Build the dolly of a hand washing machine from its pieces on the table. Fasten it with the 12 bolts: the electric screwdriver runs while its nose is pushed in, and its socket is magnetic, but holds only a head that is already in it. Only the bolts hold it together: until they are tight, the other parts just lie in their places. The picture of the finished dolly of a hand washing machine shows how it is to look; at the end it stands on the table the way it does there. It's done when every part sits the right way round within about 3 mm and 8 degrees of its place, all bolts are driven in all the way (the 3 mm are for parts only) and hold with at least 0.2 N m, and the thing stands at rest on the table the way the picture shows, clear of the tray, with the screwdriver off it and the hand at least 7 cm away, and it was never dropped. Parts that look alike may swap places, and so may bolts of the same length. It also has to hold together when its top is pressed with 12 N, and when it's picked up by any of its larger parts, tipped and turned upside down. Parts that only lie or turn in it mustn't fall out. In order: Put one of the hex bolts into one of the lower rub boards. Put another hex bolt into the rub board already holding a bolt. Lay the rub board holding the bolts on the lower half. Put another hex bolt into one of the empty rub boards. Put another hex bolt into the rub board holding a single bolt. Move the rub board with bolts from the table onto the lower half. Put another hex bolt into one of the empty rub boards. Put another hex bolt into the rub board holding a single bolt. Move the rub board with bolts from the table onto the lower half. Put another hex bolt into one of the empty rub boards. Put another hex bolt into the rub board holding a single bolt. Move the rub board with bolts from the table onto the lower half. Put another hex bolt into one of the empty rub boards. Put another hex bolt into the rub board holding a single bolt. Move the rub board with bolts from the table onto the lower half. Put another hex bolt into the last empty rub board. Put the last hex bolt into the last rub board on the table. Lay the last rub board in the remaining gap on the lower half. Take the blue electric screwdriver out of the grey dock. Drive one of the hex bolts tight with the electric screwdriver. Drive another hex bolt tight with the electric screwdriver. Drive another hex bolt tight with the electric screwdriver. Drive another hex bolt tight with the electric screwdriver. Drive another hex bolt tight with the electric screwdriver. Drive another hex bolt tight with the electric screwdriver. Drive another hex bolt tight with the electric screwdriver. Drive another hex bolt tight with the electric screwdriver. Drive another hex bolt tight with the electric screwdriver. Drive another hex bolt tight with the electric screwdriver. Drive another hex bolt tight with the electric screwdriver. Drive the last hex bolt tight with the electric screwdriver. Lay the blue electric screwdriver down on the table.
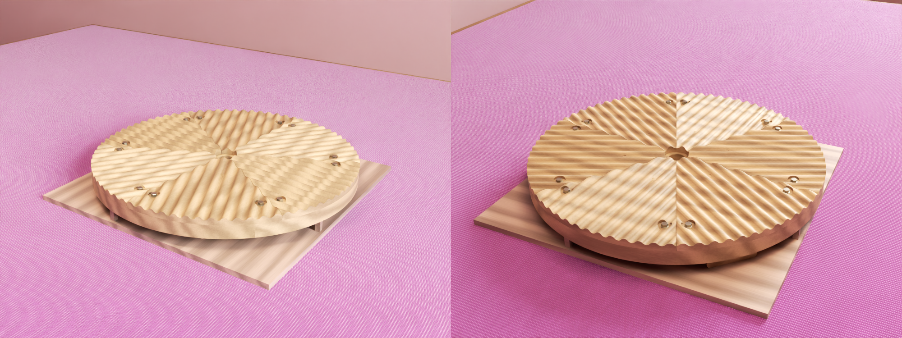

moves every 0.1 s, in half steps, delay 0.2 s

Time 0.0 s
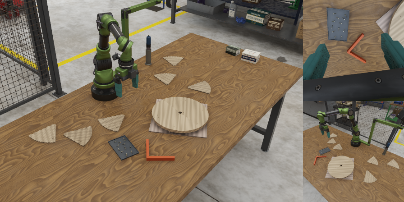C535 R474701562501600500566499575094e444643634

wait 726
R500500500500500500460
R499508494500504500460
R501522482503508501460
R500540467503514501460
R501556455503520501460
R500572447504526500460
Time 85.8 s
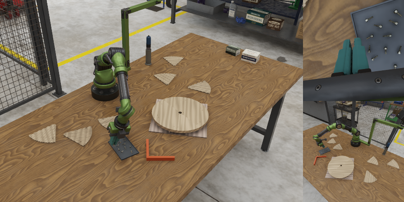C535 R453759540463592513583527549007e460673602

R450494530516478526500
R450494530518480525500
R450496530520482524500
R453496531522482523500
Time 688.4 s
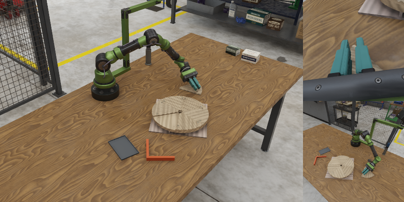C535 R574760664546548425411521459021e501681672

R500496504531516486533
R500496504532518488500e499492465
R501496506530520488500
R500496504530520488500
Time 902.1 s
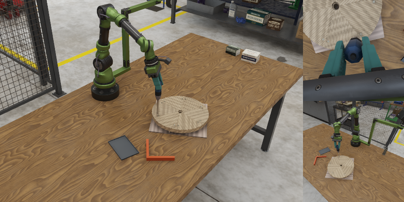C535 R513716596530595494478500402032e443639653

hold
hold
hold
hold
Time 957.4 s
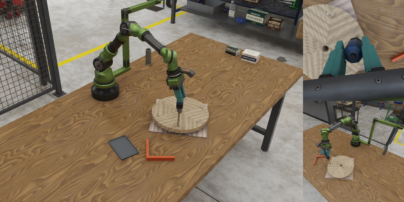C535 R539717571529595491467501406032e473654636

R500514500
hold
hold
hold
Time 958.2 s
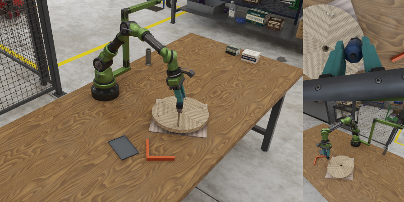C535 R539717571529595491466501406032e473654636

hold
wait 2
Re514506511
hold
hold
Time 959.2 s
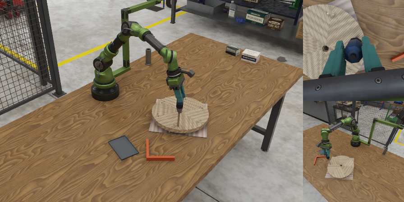C535 R539717571529595491466501406032e475654637

hold
hold
hold
hold
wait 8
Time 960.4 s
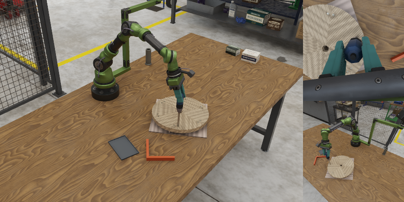C535 R539717571529595491466501406032e475654637

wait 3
R500506500
R500492500
R502478499
R507470501
R524466509
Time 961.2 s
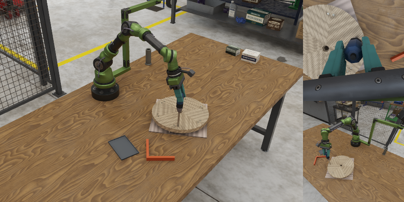C535 R539716571529595491466501406032e475654637

R549484519500498500500
R565496527500496500500
R572502531
R568500528499498498500
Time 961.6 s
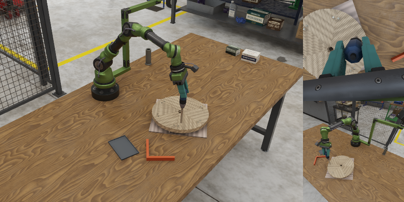C535 R546711573529595491467501406032e479658637

R563500526499496498500
R549500519
R535500515500498500500
R521500508
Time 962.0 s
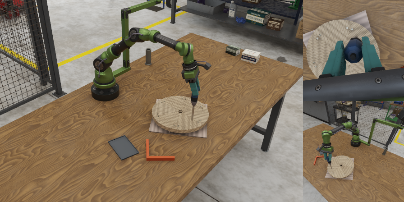C535 R560712579529595492470501405032e486665636

hold
R501498502
hold
hold
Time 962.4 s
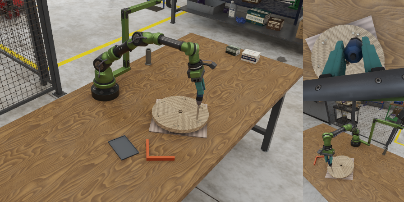C535 R564712581529595492470501405032e488667635

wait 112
R504500494
R509502487
R510506484
hold
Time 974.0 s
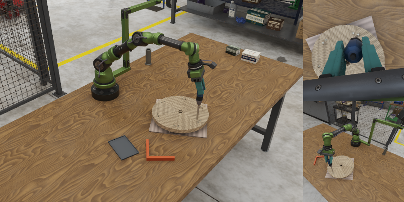C535 R564712580529595492470501405032e489669633

hold
hold
hold
hold
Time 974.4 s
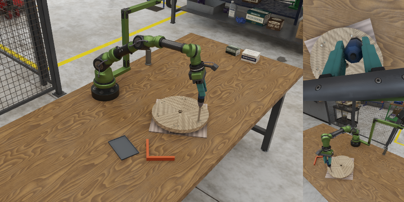C535 R566713578529595492470501405032e490671632

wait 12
R498500501
R498502501
R498504501
R498504501
R497504499
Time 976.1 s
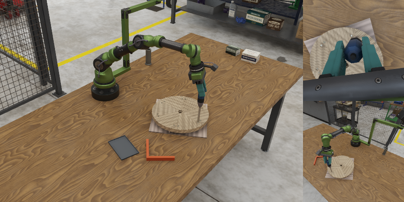C535 R565714578529595492470501405032e489670632

hold
R497502499
R497502497
hold
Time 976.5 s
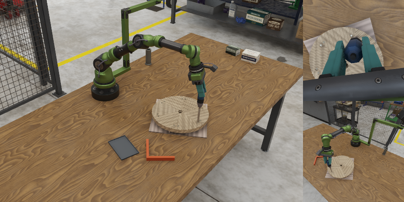C535 R565714578530595492470501405032e489670633

R497504499
R500506500
R500510500
R500512500
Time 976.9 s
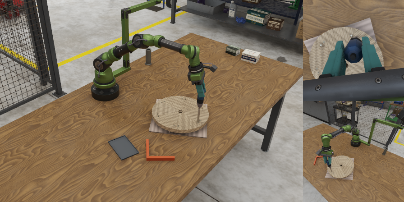C535 R565714578530595492470502405032e489669633

R500512500
hold
hold
hold
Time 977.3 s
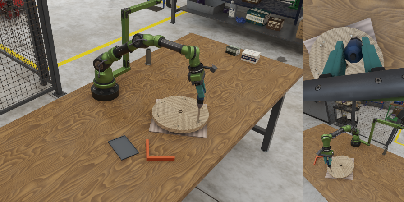C535 R565715578530595492470502405032e489669633

hold
hold
hold
hold
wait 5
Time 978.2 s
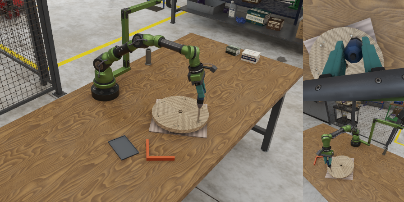C535 R565715578530595492470502405032e489669633

hold
hold
hold
R500502500
R500496500
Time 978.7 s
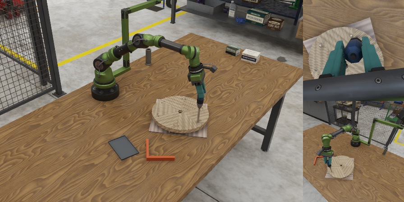C535 R565715578530595492470501405032e489669633

R500494500
R500490500
hold
hold
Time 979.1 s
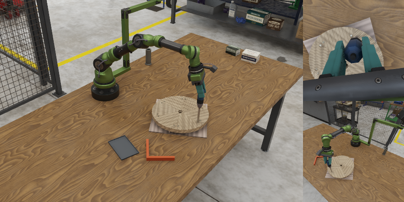C535 R565715578529595492470501405032e489670633

hold
hold
hold
hold
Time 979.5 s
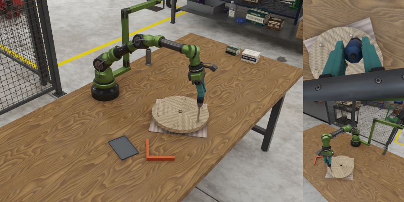C535 R565714578529595492470501405032e489670633

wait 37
R502500499
R502502499
R500502500
R498500501
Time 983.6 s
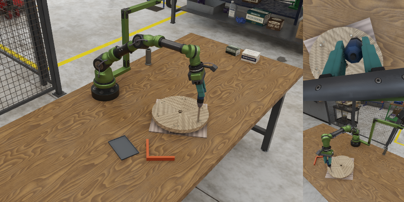C535 R565714578529595492470501405032e489670632

R497500499
hold
R499502498
R500504500
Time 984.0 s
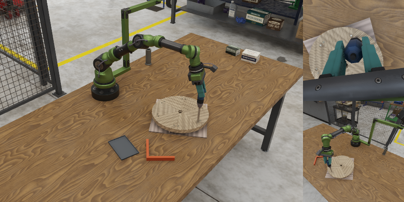C535 R565715578529595492470501405032e489670633

R500506500
R500508500
R500510500
hold
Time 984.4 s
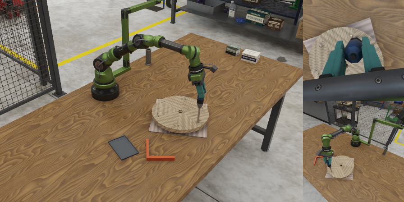C535 R565715578529595492470501405032e489670633

hold
R502508499
hold
hold
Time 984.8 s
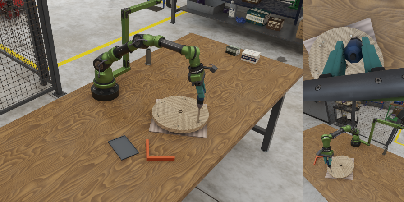C535 R565715578530595492470501405032e489670633

hold
hold
hold
hold
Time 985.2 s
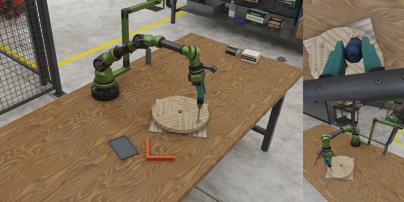C535 R565715578529595492470501405032e489670633

hold
hold
hold
hold
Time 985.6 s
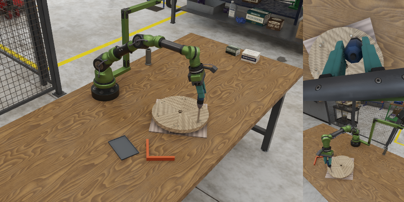C535 R565716578529595492470501405032e489670633

hold
R500510500
hold
R500512500
hold
R502512499
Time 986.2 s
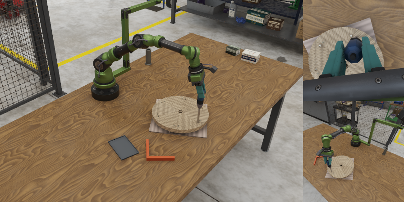C535 R565716578530595492470501405032e489669633

R502512499
R502514499
R500514500
hold
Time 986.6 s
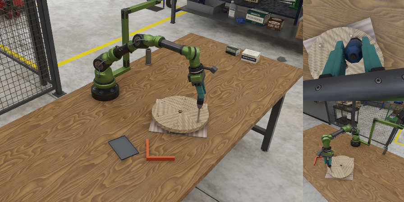C535 R565716578529595492470501405032e489670633

hold
R502514499
hold
hold
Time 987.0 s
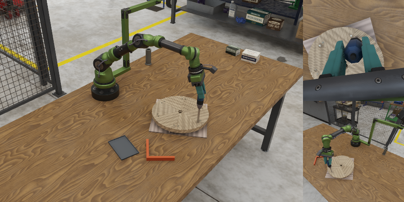C535 R565716578530595492470501405032e489669633

hold
hold
hold
R500514500
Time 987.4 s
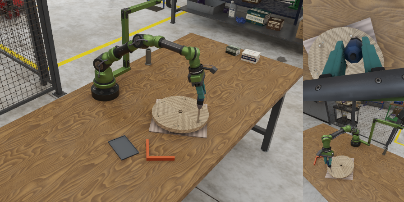C535 R565717578529595492470501405032e489669633

hold
R502514499
R502514499
hold
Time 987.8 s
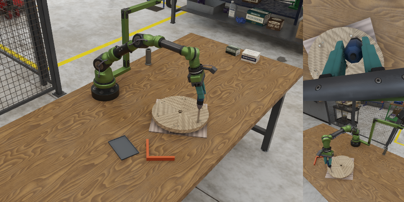C535 R565717578530595492470501405032e489669633

hold
hold
R502516499
hold
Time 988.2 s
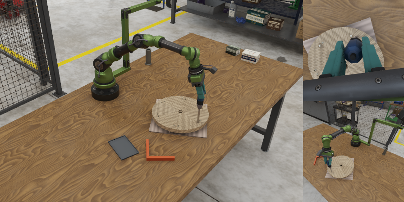C535 R565717578529595492470501405032e489669633

hold
hold
R500516500
hold
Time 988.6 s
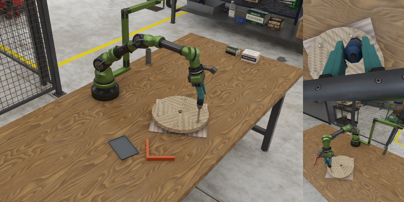C535 R565717578529595492470501405032e489669633

R502516499
R502516499
hold
hold
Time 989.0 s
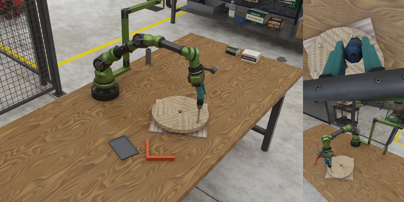C535 R565717578529595492470501405032e489669633

hold
hold
hold
hold
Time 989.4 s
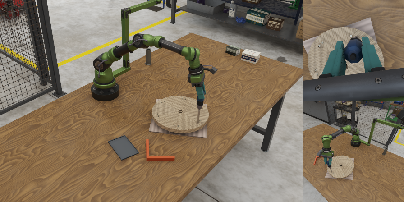C535 R565717578530595492471501404032e489669633

hold
hold
hold
hold
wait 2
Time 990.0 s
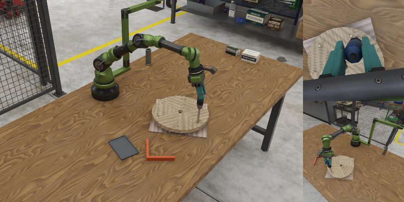C535 R565717578530595492470501405032e489669633

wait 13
R500510500
R500496500
R503486503
R508484507
R514480516
R518490520
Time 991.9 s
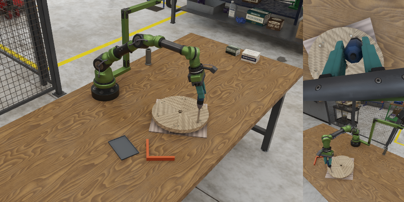C535 R565716578529595492470501405032e490670633

R516498515
hold
hold
hold
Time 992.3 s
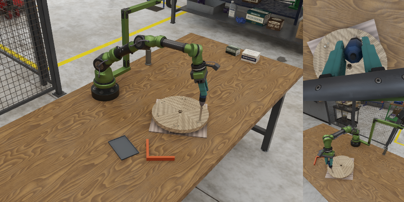C535 R568714582529595492470501405032e491672633

hold
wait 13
R499498503
hold
hold
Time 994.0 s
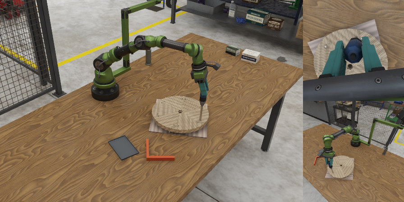C535 R568714582529595492470501405032e491671634

R500502500
R500504500
R500506500
R498506501
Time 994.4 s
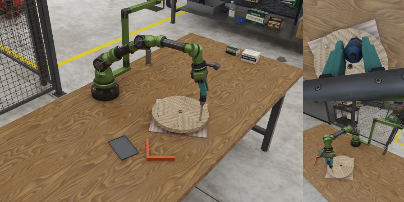C535 R568714582529595492470501405032e491671634

R498510501
R500512500
R500512500
R500512500
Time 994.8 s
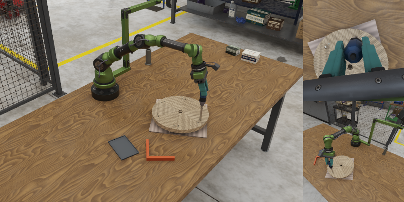C535 R568715582530595492470501405032e490670634

hold
hold
hold
hold
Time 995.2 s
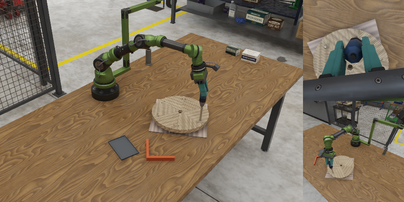C535 R568715582530595492470501405032e491671634

hold
hold
hold
hold
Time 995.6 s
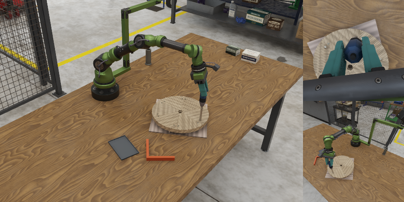C535 R568716582529595492470501405032e491671634

hold
hold
hold
hold
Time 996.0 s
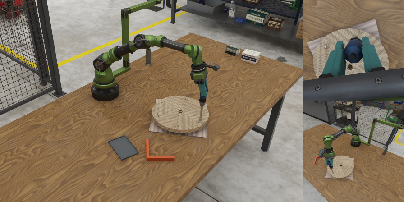C535 R568716582529595492470501405032e491671634

hold
hold
hold
hold
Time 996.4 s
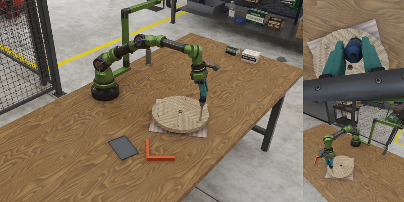C535 R568716582529595492470501405032e491671634

R500508500
R500510500
R500512500
hold
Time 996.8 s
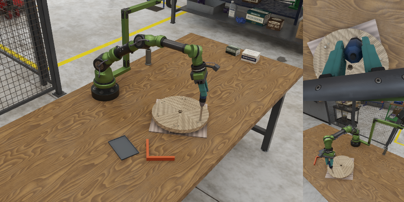C535 R568716582530595492470501405032e491670634

R500512500
hold
R500512500
R500514500
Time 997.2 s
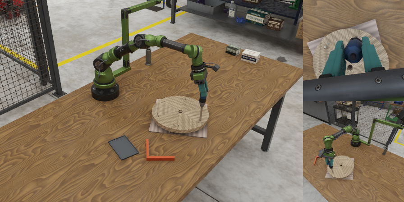C535 R568716582530595492470501405032e490670635

hold
hold
R500514500
hold
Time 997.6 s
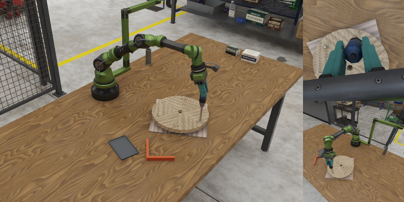C535 R568716582530595492470501405032e490670635

hold
hold
hold
R500514500
